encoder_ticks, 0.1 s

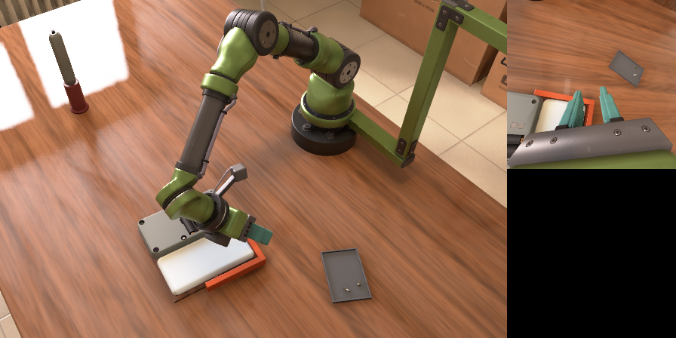R joints -3 47 21 81 -22 102 -31, 353 189 81, -60 21 -77, -18 91 38, 32. Camera 687 625 912, -39 -52 -76, -80 59 0
2013,2587,2286,2974,1796,3208,1690,32

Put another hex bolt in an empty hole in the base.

1986,2576,2298,2983,1767,3188,1665,32
